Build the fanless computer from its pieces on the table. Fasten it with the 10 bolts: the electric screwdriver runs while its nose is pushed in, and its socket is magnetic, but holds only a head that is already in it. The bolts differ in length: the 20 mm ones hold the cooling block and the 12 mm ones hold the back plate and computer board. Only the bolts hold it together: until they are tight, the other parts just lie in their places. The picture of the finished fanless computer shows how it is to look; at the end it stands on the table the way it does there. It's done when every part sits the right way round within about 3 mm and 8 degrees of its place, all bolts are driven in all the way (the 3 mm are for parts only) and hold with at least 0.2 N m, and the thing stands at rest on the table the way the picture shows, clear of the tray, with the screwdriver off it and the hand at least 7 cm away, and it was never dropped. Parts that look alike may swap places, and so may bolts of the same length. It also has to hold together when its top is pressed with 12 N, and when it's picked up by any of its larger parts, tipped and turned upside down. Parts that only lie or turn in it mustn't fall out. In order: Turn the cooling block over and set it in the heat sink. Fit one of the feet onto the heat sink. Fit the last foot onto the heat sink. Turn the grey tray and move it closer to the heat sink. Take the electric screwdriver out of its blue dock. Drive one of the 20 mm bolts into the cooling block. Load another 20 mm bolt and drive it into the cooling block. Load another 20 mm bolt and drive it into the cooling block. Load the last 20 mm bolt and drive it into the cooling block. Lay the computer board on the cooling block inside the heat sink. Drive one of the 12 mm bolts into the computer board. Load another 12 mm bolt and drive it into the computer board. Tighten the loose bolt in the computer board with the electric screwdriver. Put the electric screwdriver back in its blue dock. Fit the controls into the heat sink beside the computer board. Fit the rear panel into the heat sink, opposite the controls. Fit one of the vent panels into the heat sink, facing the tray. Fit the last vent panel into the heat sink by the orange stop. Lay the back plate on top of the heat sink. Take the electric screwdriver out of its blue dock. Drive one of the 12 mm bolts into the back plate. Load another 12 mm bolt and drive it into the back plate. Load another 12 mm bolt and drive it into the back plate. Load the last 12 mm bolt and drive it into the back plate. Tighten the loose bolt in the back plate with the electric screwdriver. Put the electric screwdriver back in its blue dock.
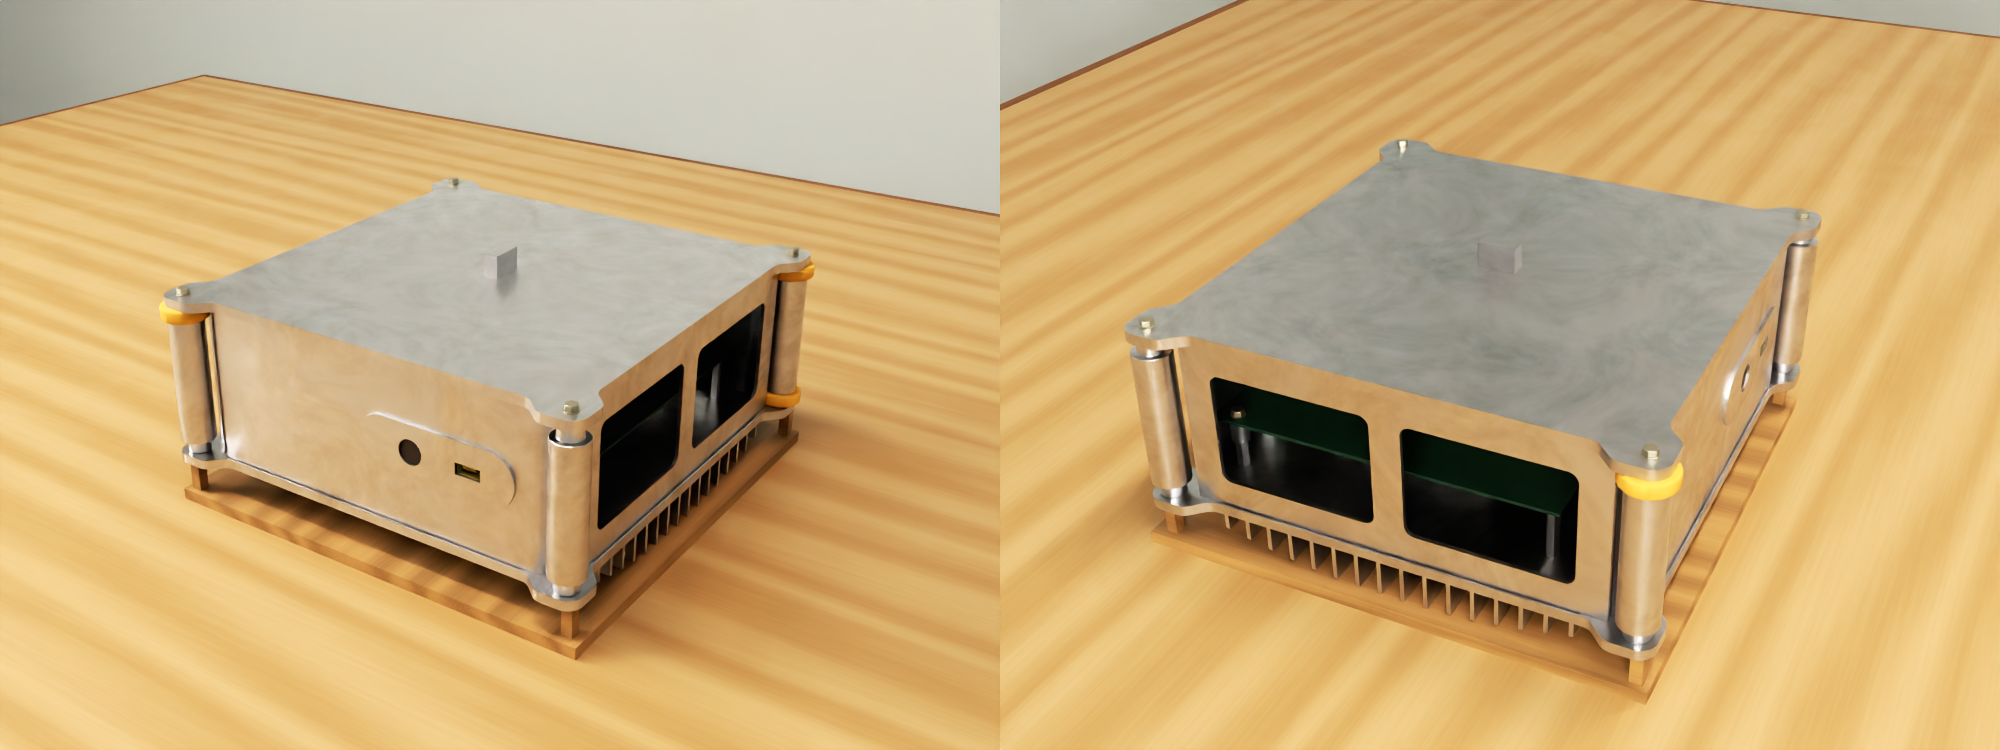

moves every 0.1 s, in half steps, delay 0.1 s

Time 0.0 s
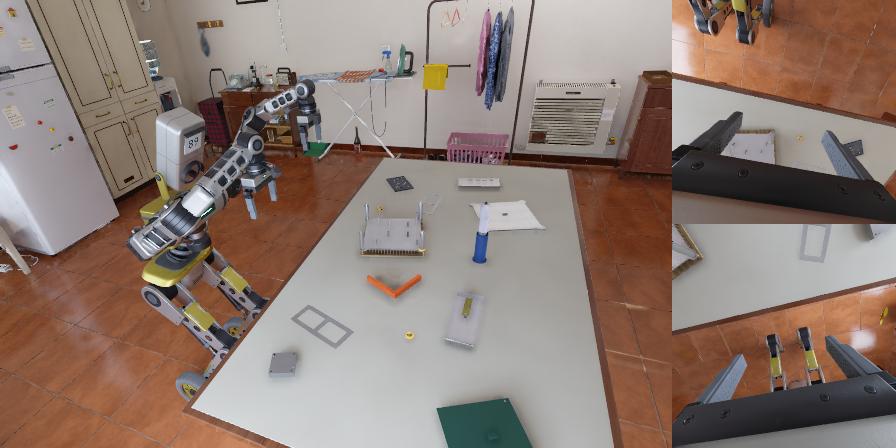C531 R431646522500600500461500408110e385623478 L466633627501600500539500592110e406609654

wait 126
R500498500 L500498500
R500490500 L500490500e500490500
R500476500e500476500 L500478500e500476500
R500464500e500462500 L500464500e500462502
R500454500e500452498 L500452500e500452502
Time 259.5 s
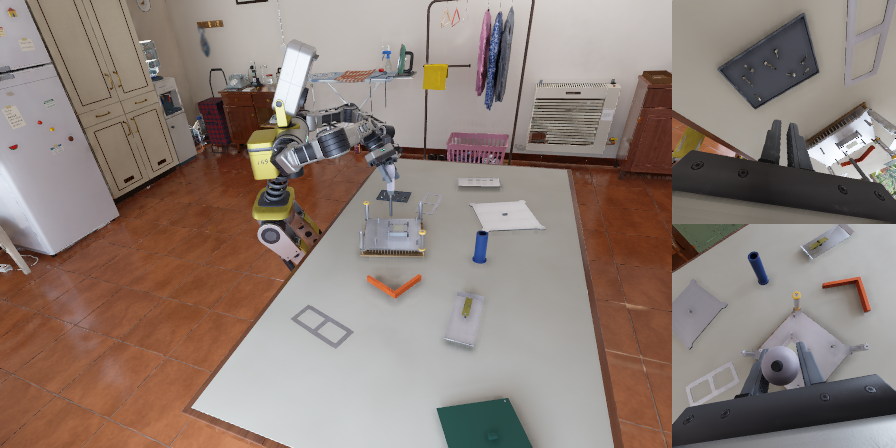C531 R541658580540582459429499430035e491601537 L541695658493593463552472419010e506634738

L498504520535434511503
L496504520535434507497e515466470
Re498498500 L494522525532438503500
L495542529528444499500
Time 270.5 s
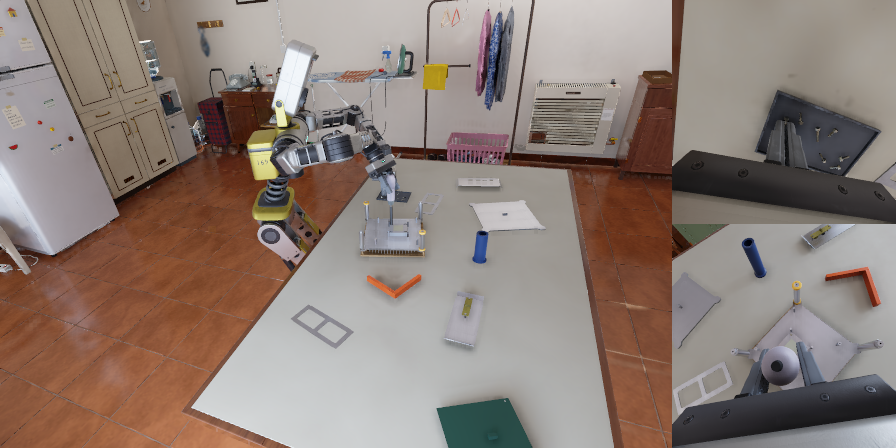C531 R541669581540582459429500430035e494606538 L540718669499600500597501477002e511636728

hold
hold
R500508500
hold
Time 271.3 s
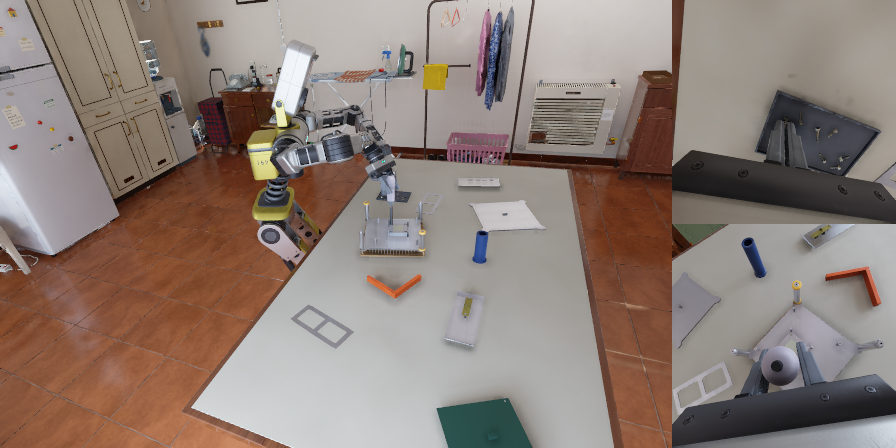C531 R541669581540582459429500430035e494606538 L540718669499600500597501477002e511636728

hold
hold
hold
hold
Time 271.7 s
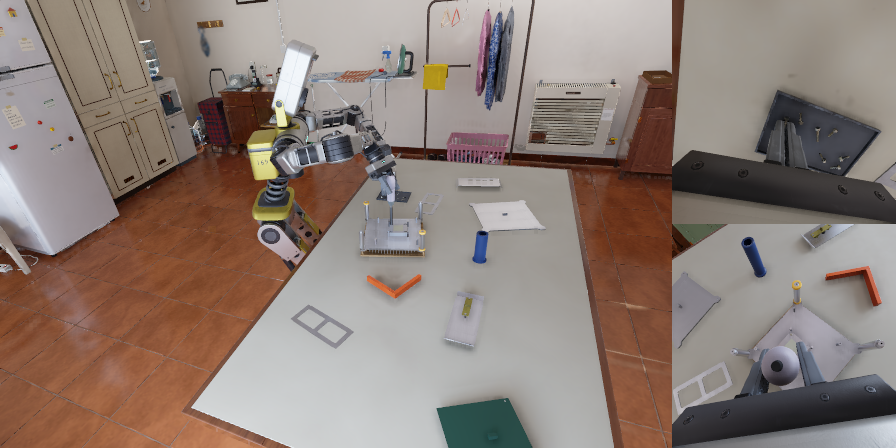C531 R541669580540582460429500429035e494606538 L540718669499600500597501477002e511636728

R500508498
hold
R498510500
hold
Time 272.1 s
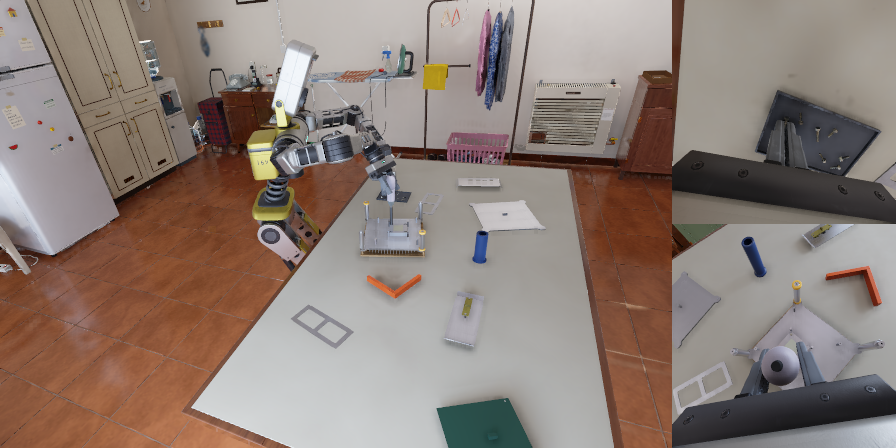C531 R541670580540582460429500429035e494606537 L540718669499600500597501477002e511636728

hold
hold
hold
hold
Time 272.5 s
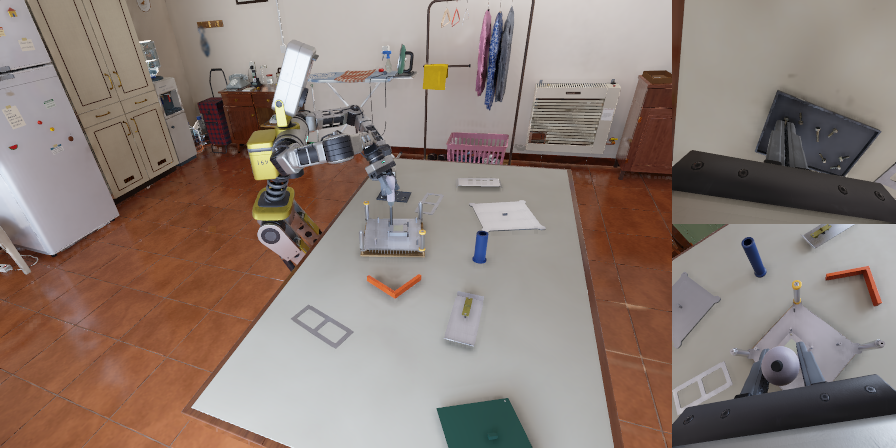C531 R541670581540582459429500430035e494606538 L540718669499600500597501477002e511636728

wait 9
R500504500 L500494500
R498492500 L500476498
R498472502 L501458494498504500500
R501446508500498502500e488472503 L502444484492516501500
R504426526500492502500 L504446476484532501500
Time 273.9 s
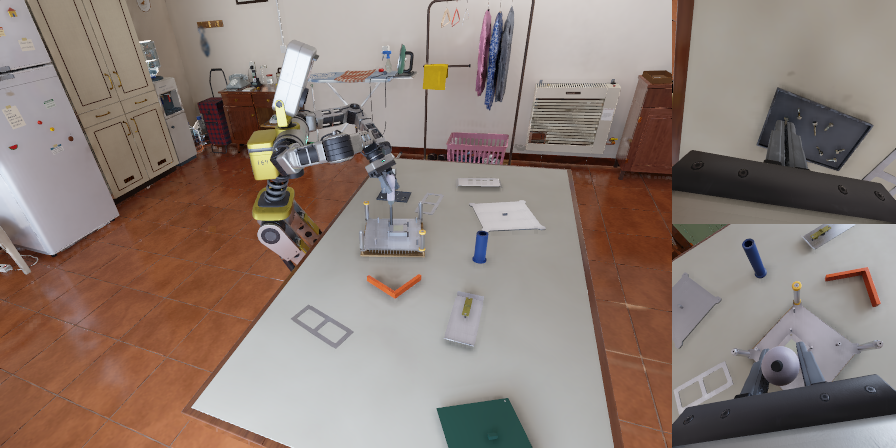C531 R541668581540582459429500429035e494605538 L540713668499600500597501476002e511633729

R508436560502480500500 L504466474476550500500
R512452587502468500500 L506490473468564497500
R513458601500464500500 L504500474463568493500
R514458603500464500500e525470558 L504498474463568489500
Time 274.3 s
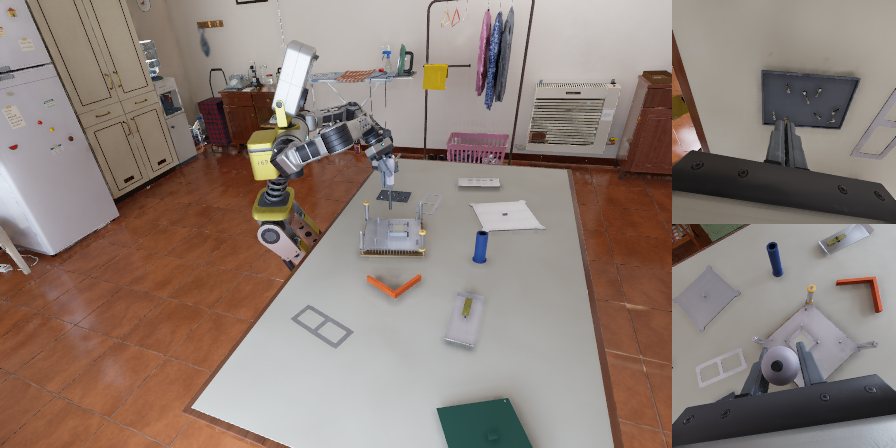C531 R543654592544583466440500420035e495599543 L541705662496599483583494445002e509633733

R514458603500464500500 L504498474462568483500
R513466599500464498500 L504498476462566479500
R514490587500468498500 L504496478462564475500
R512512567500476498500 L504494476459562472500
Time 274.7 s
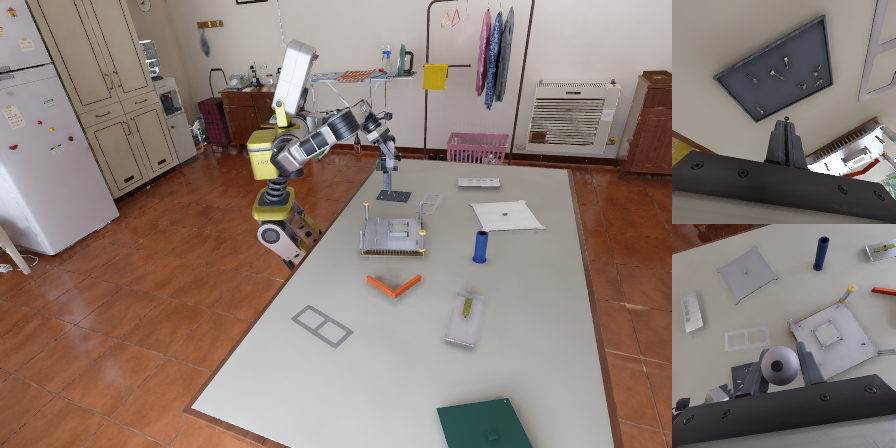C531 R546646614552583479463499407035e500593556 L542705657492591459545467417002e506640737

R507528533500488498500 L504496476459560468500
R501530510 L504496476458556464500
R498518500 L504496476458554460500
L504496478458552458500
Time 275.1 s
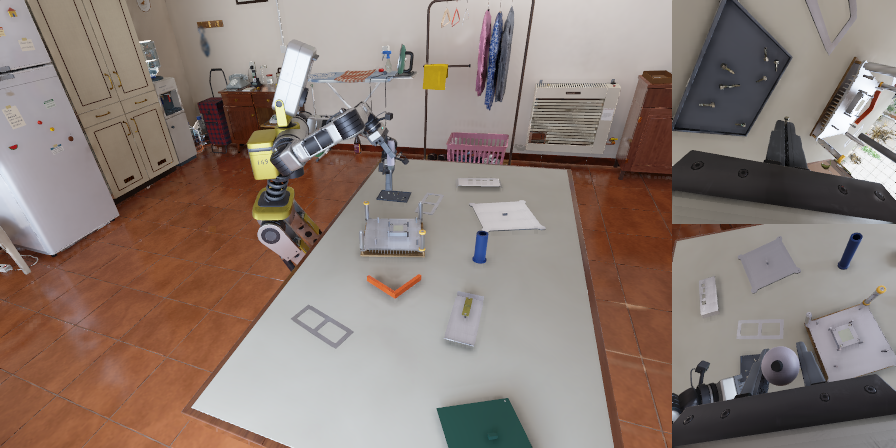C531 R547651623555582484473499404035e504595561 L543704651488577437497436423002e502649739

L504494478458548454500
L502494478457544452500
L502494478455540448500
L504492478455536446500
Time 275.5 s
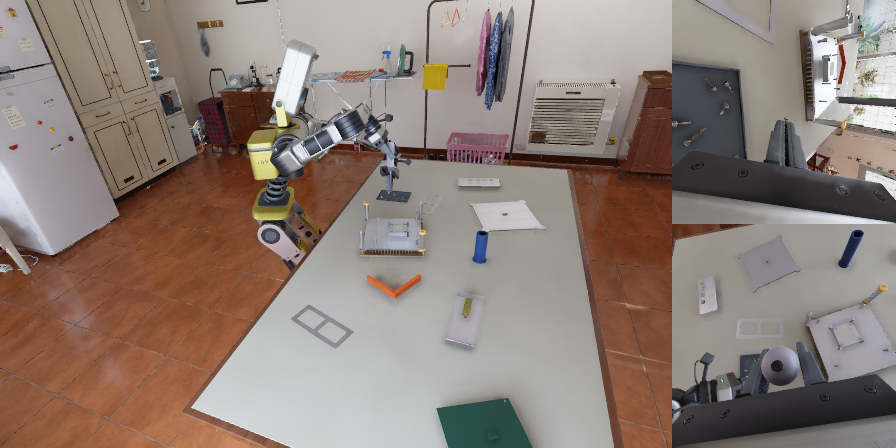C531 R547652623555582484473499404035e504596561 L543703647485558420451426455002e498660738

L504492480455532444500
L504492480454530442500
L504492480456524440500
L504492480456520440500
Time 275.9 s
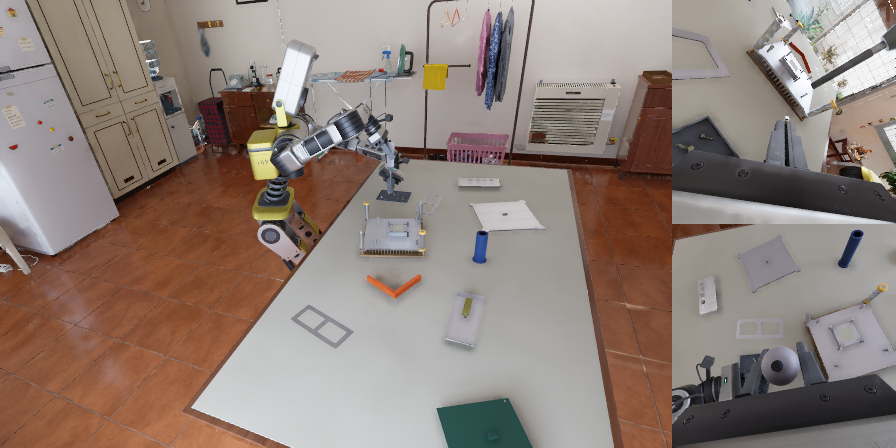C531 R547652623555582484473499404035e504596561 L544701642483535408417445495002e495671733

L502492478454516438500
L499490468459510444500
L494490452470506461500
L491492443484504477500
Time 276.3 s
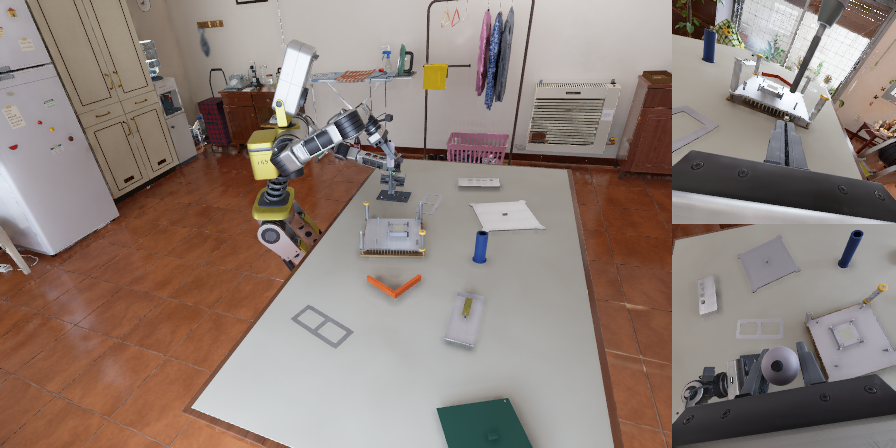C531 R547652623555582484473499404035e504596561 L545699637483511402402488516002e492680724

L491496451
L495498468500500496500
L497500486
L500500496
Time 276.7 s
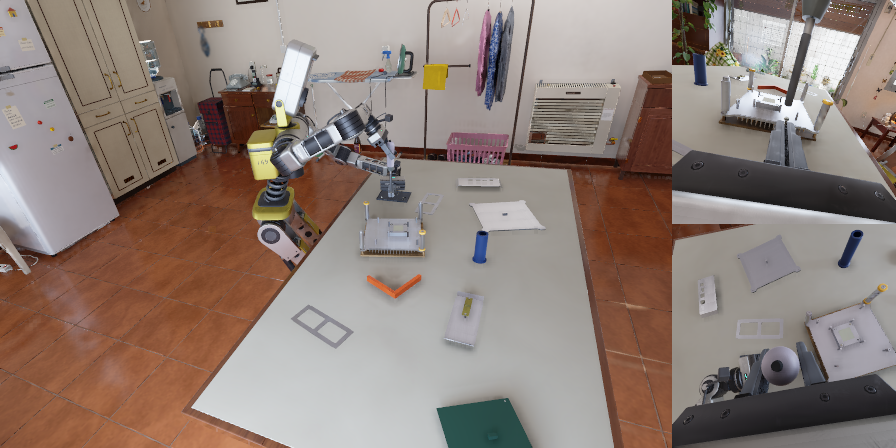C531 R547652623555582484473499404035e504596561 L543698627482506402402500518002e493683717

L500500500
hold
hold
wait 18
R501500506
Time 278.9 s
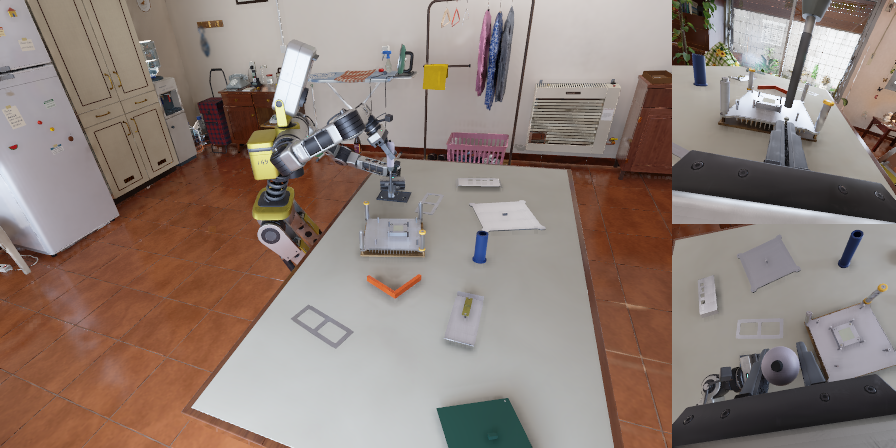C531 R547652623555582484473499404035e504596561 L543698626482506402402500518002e493683717

R501500512
R501500516
R501500514
R501506508
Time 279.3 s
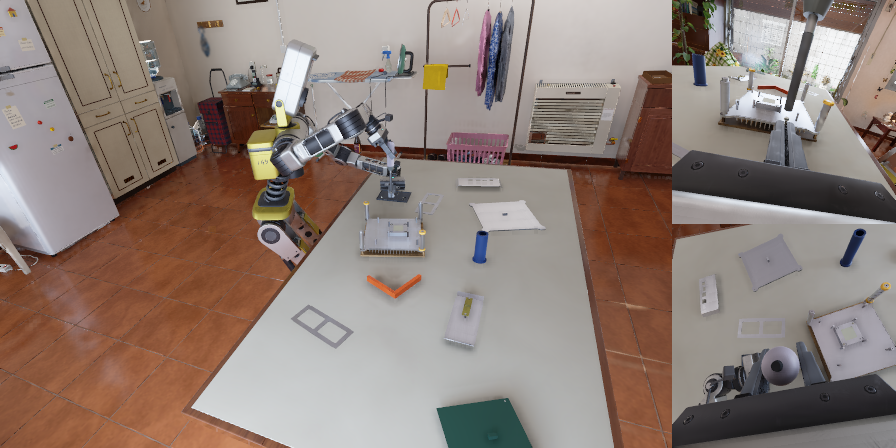C531 R548652626555582484473499404035e505596564 L543698626482506402402500518002e493683717

R500510504
R498512502
R498510502
R498508500
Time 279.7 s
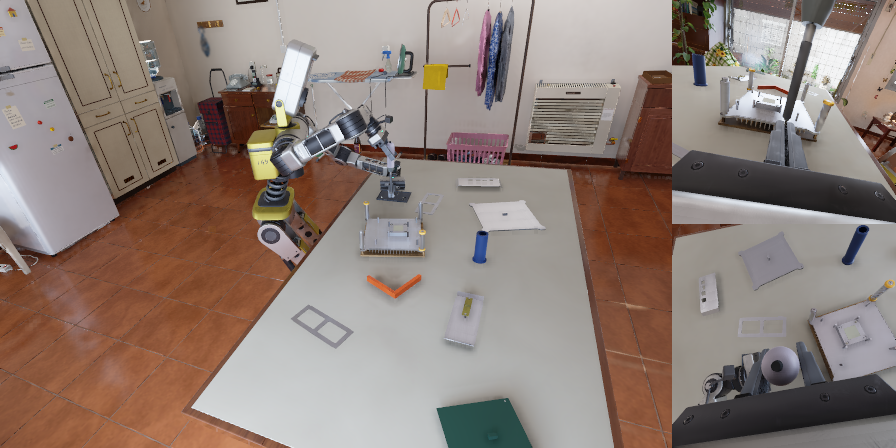C531 R548654626555582484473499404035e506596565 L543698626482506402402500518002e493683717

R498510500
R498512500
R498514500e500500500
R498514498
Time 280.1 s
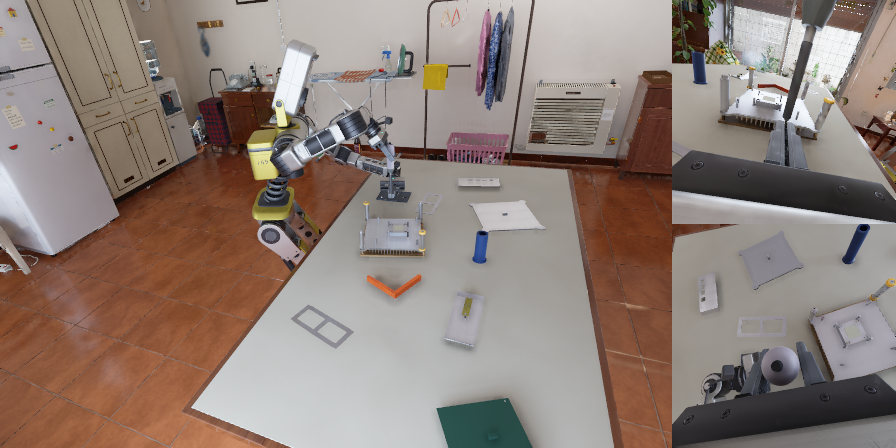C531 R547655626555582484473499404035e506597565 L543699627482507402402500518002e493683717

R498512500
R498510500
R500508500
R500502498
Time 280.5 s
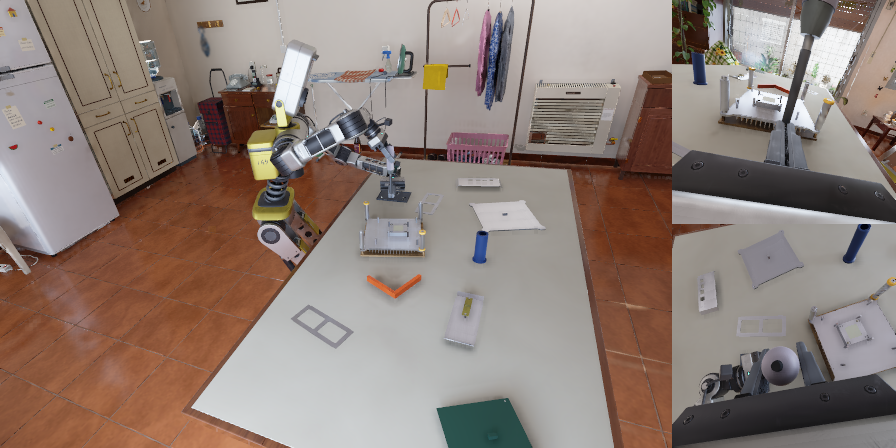C531 R547656626555582484473499404035e506597565 L543698626482507402402500518002e493683717

R500500498
R500500498 L500494500498500500506
R500500500 L500496500
L500498500498500500506
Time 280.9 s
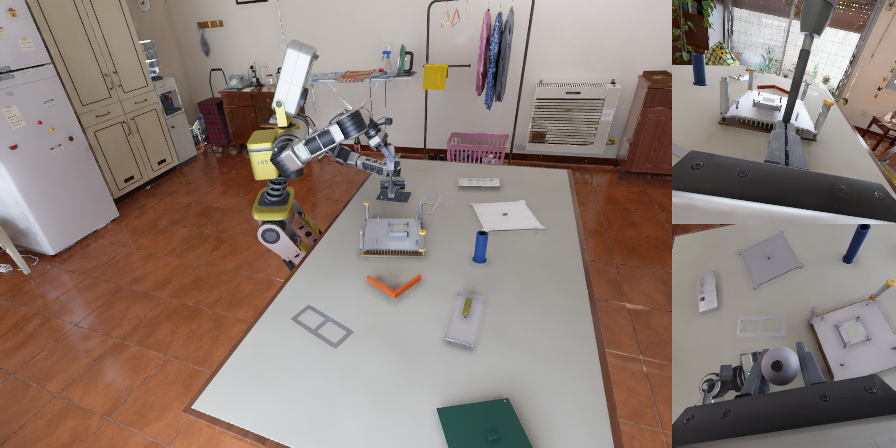C531 R547656626555582484473499404035e506597565 L543698626481506402402500519002e493683717

hold
hold
hold
hold
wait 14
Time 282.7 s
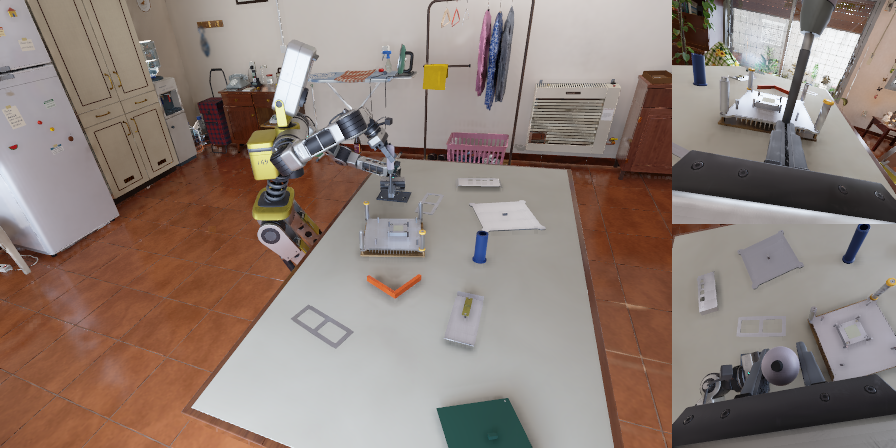C531 R547656626555582484473499404035e506597565 L543698626481506402402500519002e493683717

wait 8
L500498500500498500514
L500498500500498500510
hold
hold
hold
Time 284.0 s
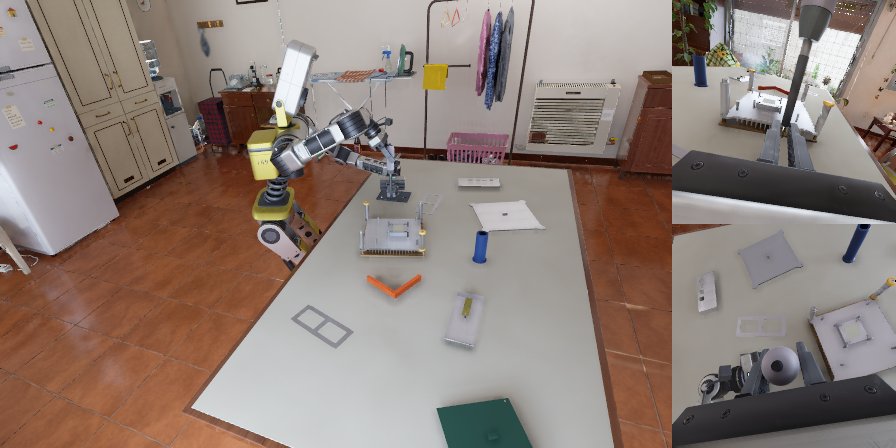C531 R547656626555582484473499404035e506597565 L543697626482506402402500518012e492683718

R500496500
R500494500
L500502504
R498492500 L501502508
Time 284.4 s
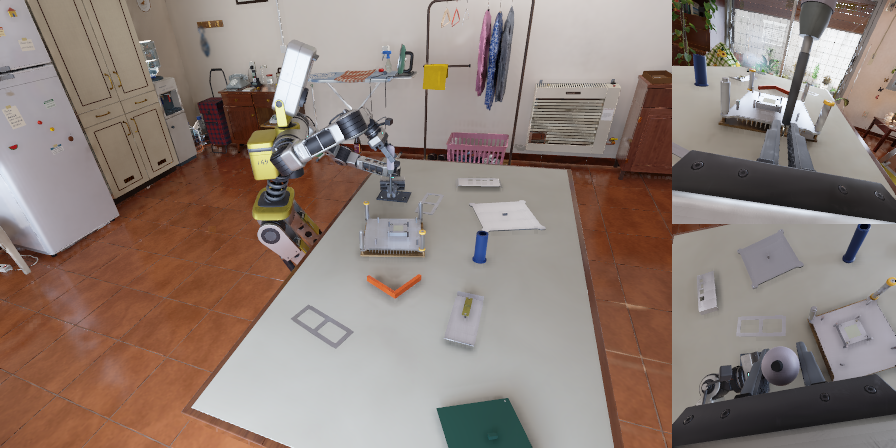C531 R547656626555582484473499404035e506597565 L543698626482506402402500518012e492683718

R498490500 L503502514
R498490500 L506502520
R503486486 L507498531
R505482467 L508490541
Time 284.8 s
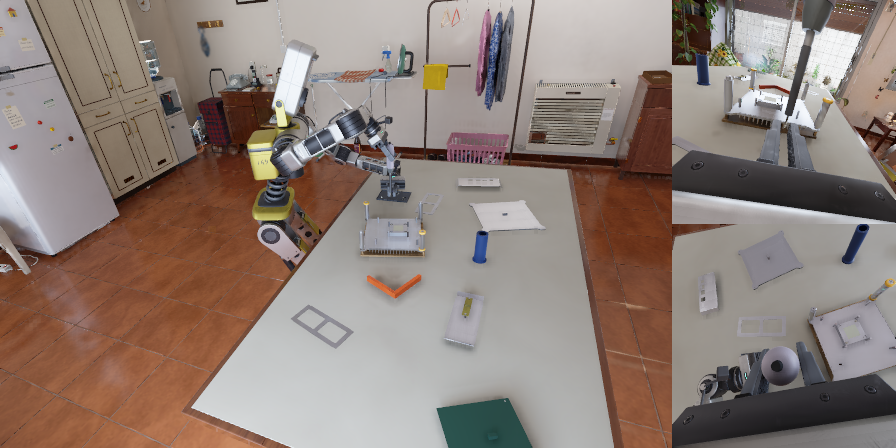C531 R547654626555582484473499404035e506596565 L544698630482506402402500518012e492683719

R509488443 L508468543503500506500
R513502422 L508442539507500513500
R516512410 L507450530521496530500
R515514406 L504480520533494549503e518452543
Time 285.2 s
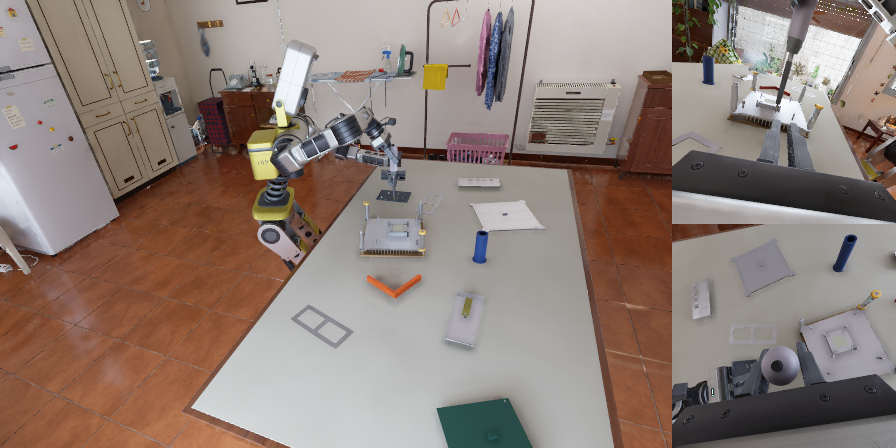C531 R550653612555582484473500404035e502597554 L546690639482509402402492517012e492679726

R515514406500500500500e457522426 L501502514540488559500
R517512406 L503506514542484560496
R516510412 L501506514542480560500
R513510420 L503508514542476560500
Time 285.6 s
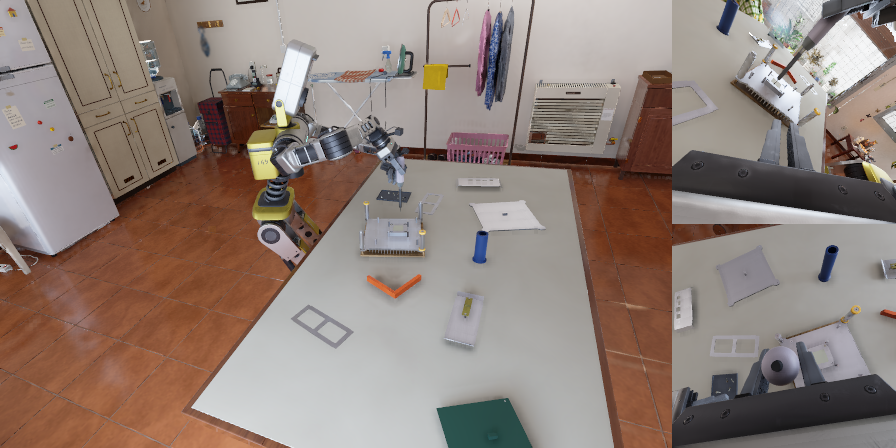C531 R554656592555582485474500404035e493603538 L547689642483530406414449499011e496669734

R510508439 L503508514542472558500
R506504459 L503506514541470556500
R502500480 L503506514541464554500
L503506514541462552500
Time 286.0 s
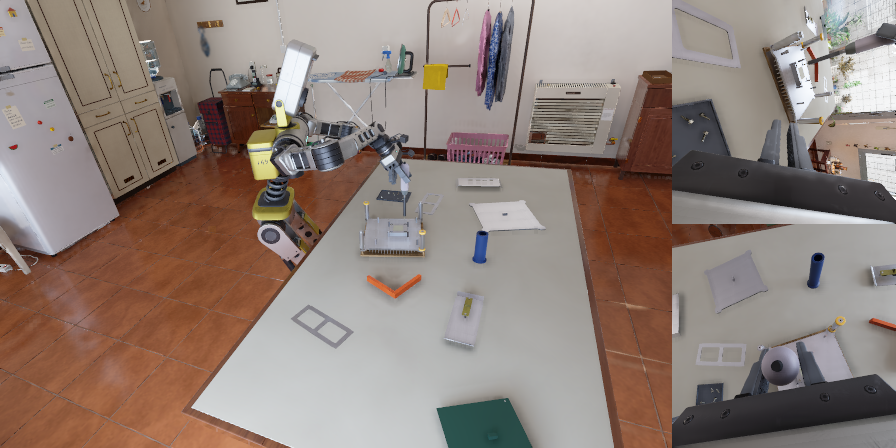C531 R556658580555582485473500404035e486608529 L547691645484551416446424463011e500658737

R500498500 L503506516539458551500
L503506516539456549500
L504506518538452545500
L502506518540450542503
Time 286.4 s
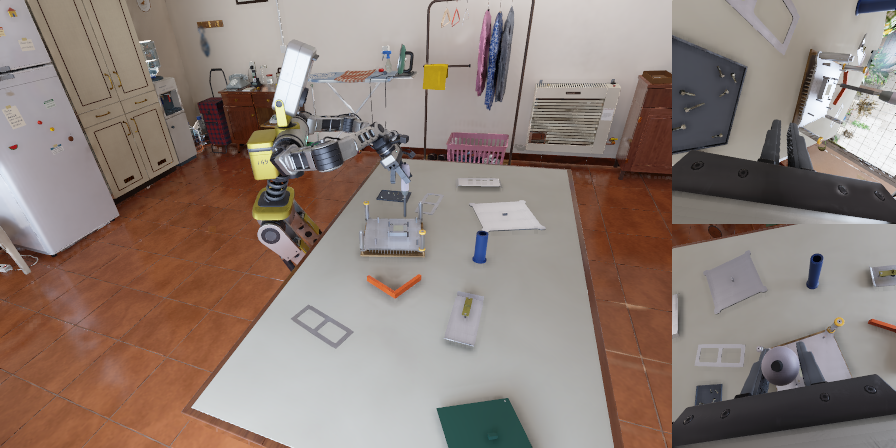C531 R556658580555582484473499404035e485608529 L548693648487569429492428431011e504648737

L502504518538446539500
L503504516538444537500
L505504516537442533497
L506504518537440531500
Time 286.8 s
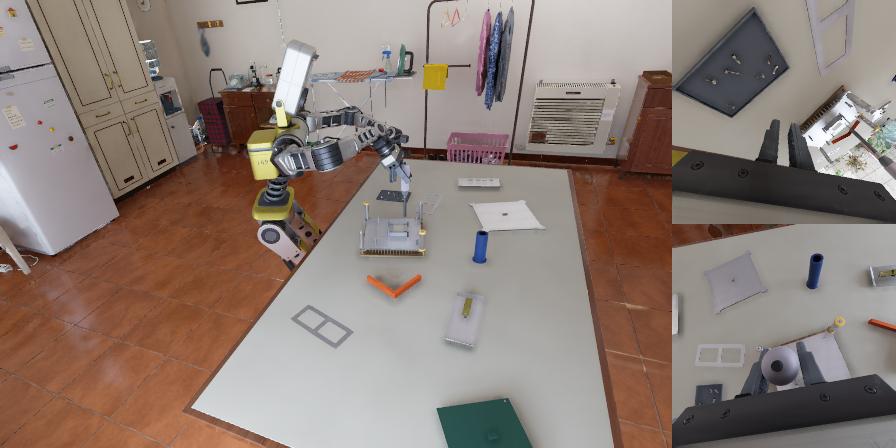C531 R556658580555582484473499404035e485608529 L549694652490584447540454421013e507638735

L502502518535438527500
L502502518534436523500
L504502518536434519500
L506504518536432515500
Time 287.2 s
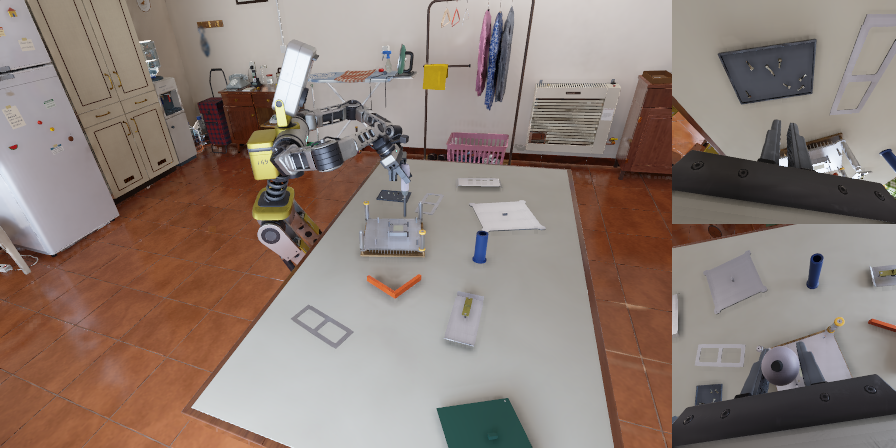C531 R556658580555582484473499404035e485608529 L549695656493594467579485441011e510630731

L506502518533432511503
L504502520531432507500e511462465
L504518522528434503497
L504540524526438502500
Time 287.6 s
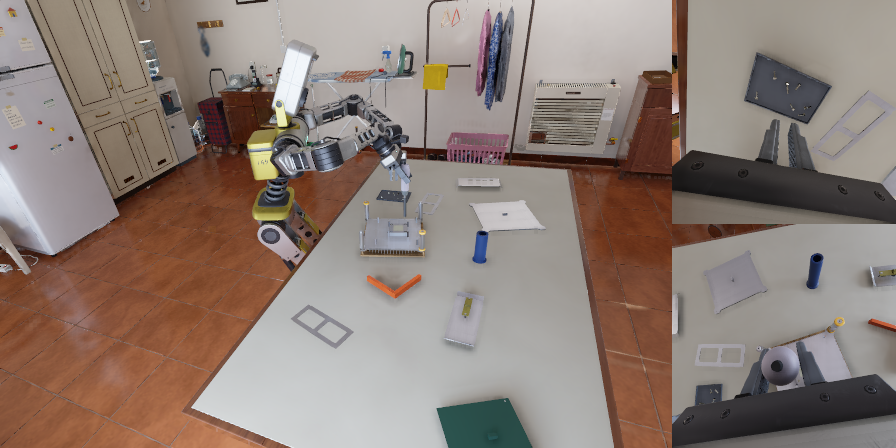C531 R556658580555582484473499404035e485608529 L551695660498599489599501486014e512622724

L504552522520458500500
L503552514510480499500
L501536506
L500516502
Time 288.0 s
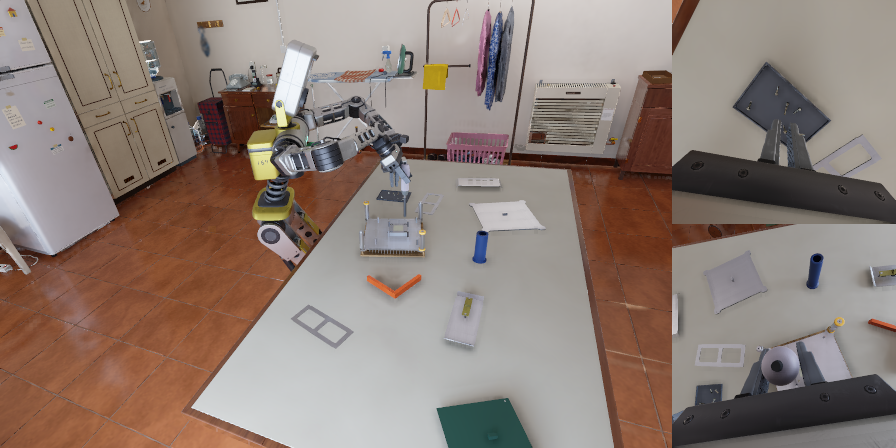C531 R556658580555582484473500404035e485608529 L551706664499600501599501512011e514623719

L500502500500500500503
hold
L500498500500500500497
hold
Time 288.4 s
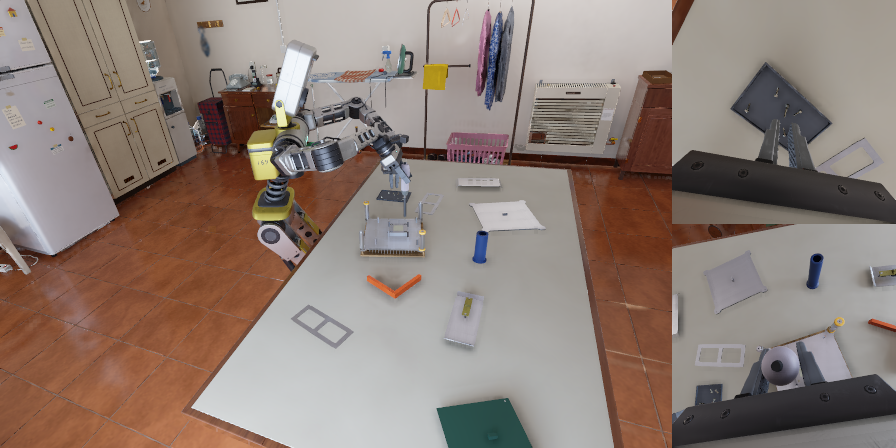C531 R556658580555582484473500404035e485608529 L551707664499600501599501512013e514624719

hold
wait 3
L500500500500500500503
hold
L500500500500500500497
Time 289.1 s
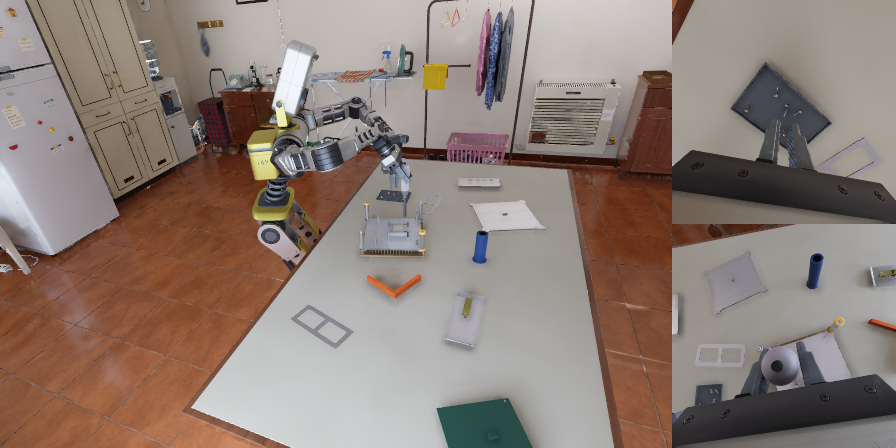C531 R556658580555582484473500404035e485608529 L551707664499600501599501512014e514624719

hold
hold
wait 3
L500500500500500500503
L500500500500500500503
